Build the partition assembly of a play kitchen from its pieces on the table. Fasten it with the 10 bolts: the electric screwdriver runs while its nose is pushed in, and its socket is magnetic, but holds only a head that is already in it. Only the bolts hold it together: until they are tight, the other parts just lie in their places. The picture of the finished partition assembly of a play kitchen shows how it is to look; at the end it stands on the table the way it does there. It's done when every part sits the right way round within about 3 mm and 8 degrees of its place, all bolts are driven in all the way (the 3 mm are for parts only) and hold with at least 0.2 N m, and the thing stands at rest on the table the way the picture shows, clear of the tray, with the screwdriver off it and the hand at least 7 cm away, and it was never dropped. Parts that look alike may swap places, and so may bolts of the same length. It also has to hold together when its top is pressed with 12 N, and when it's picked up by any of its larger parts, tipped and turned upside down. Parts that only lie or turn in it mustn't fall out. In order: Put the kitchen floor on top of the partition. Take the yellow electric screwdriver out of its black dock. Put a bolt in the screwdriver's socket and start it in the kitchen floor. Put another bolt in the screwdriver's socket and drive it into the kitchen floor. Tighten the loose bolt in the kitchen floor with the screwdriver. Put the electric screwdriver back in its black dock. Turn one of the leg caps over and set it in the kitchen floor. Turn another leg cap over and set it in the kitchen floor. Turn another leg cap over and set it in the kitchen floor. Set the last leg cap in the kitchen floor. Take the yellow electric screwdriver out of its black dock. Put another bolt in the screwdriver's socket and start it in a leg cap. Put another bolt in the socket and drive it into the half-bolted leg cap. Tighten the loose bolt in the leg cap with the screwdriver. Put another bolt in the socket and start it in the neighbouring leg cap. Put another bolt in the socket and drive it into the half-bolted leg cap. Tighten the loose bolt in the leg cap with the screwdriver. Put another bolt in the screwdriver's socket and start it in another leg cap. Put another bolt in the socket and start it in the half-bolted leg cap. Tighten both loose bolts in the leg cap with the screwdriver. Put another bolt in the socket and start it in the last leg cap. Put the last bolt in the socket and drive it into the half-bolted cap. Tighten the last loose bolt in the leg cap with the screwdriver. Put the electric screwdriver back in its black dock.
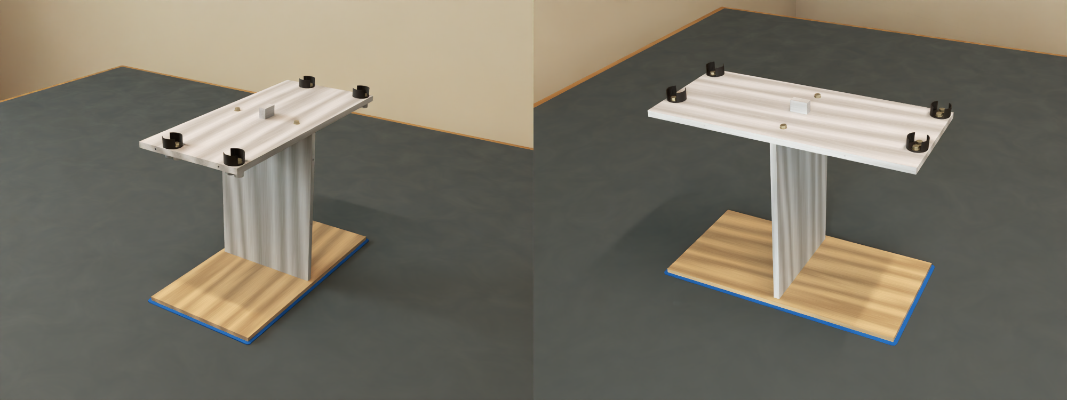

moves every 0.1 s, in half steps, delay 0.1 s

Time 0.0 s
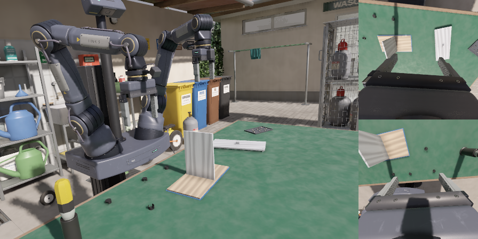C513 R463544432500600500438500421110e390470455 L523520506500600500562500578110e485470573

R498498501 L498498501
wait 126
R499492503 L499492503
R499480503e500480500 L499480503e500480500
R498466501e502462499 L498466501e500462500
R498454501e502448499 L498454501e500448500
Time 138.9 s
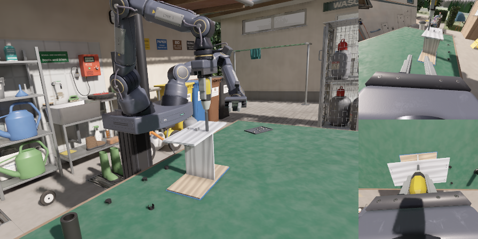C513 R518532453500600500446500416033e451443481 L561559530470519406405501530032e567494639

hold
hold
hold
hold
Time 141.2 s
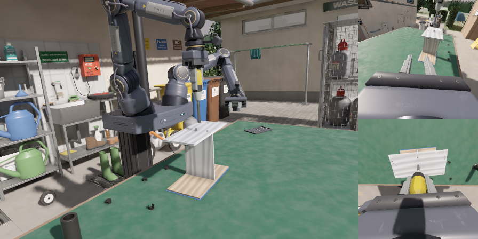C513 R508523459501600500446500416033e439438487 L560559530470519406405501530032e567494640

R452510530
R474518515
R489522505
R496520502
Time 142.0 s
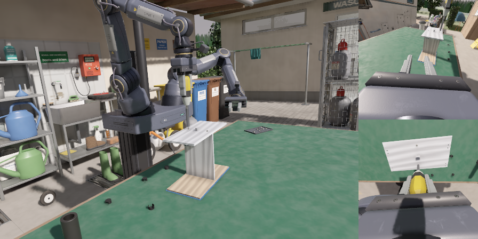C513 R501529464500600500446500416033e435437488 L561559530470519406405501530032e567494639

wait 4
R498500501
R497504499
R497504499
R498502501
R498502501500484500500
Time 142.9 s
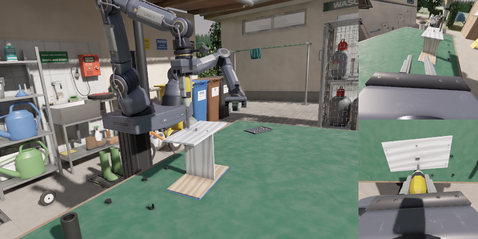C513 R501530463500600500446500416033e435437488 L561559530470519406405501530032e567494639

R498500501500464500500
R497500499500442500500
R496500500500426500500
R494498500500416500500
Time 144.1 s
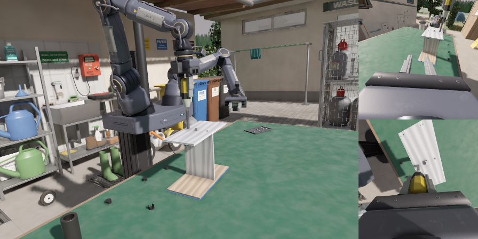C513 R501531464500600500556500417033e434438486 L561559530470519406405501530032e567494639

R497498499500600500500
R498498501500610500500
R497498499500614500500
R497498499500610500500
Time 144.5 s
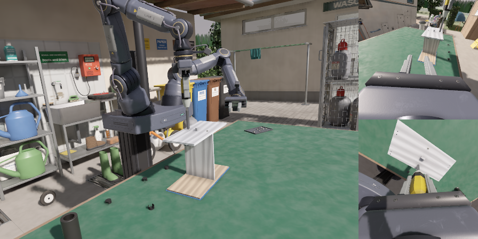C513 R501531464500600500482500402033e435437487 L561559530470519406405501530032e567494639

R497498499500602500500
R497498499500564500500
R498500501500520500500
R498500501500488500500
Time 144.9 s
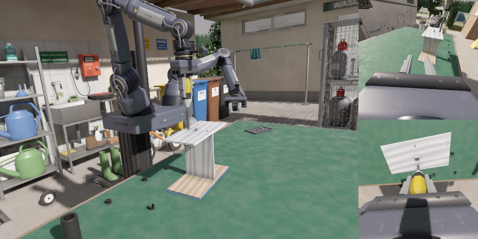C513 R501531464500600500439500421033e435437488 L561559530470519406405501530032e567494639

R498500501500476500500
R497500499500482500500
R497500499500492500500
hold
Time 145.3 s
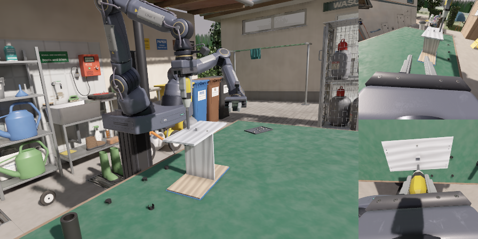C513 R501531464500600500449500414033e436437488 L561559530470519406405501530032e567494639

hold
hold
hold
hold
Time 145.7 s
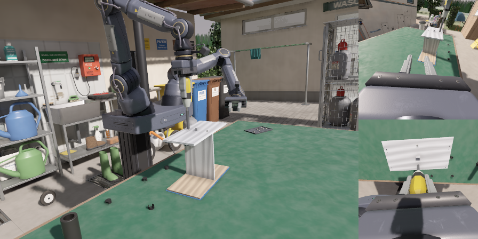C513 R501531464500600500449500414033e436437488 L561559530470519406405501530032e567494639

hold
R497504499
R497512499
R497514499
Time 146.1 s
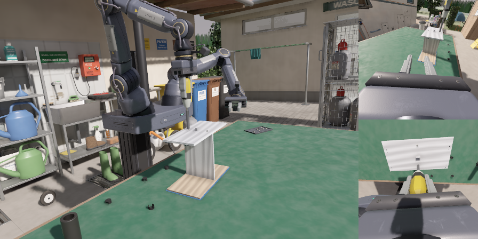C513 R501532463500600500449500414033e436437488 L560559530470519406405501530032e567494639

R497512499
hold
hold
hold
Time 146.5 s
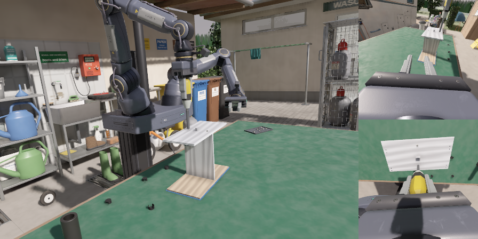C513 R502532463500600500449500414033e436437487 L561560530470519406405501530032e567494639

hold
hold
hold
hold
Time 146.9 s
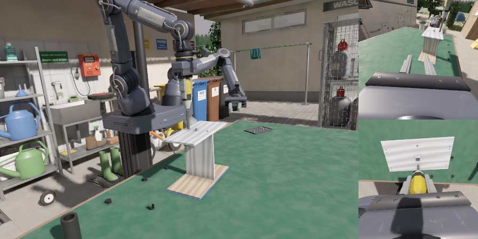C513 R502532463500600500449500414033e436437487 L561560530470519406405501530032e567494639

hold
hold
hold
hold
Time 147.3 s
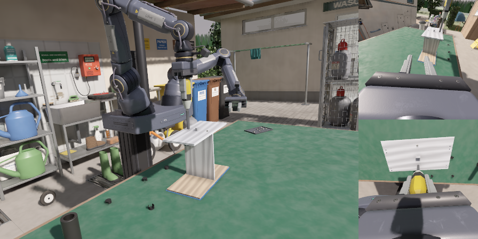C513 R502532463500600500449500414033e436437487 L561559530470519406405501530032e567494639

hold
hold
hold
hold
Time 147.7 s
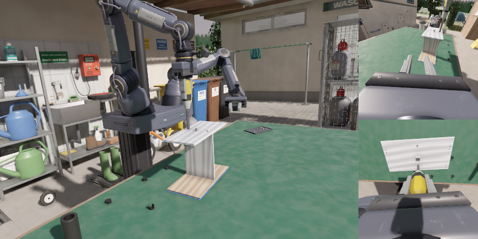C513 R502532463500600500449500414033e436437487 L561559530470519406405501530032e567494639

hold
hold
hold
hold
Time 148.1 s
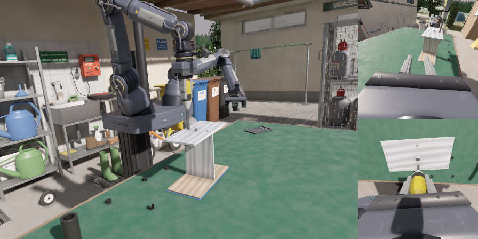C513 R502532463500600500449500414033e436437487 L561559530470519406405501530032e567494639

hold
hold
hold
hold
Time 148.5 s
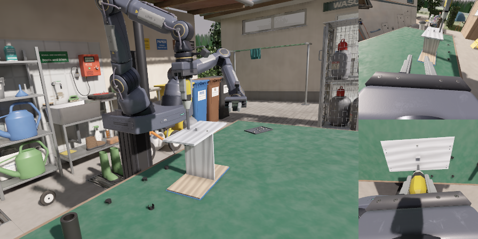C513 R502532463500600500449500414033e436437487 L561559530470519406405501530032e567494639

hold
hold
hold
hold
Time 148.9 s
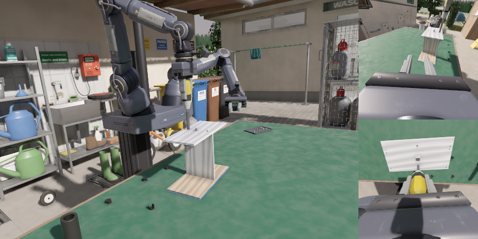C513 R501532463500600500449500414033e436437487 L561559530470519406405501530032e567494639

hold
hold
hold
hold
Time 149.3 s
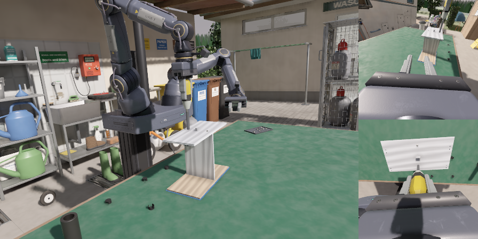C513 R502532463500600500449500414033e436437487 L561559530470519406405501530032e567494639

hold
hold
hold
hold
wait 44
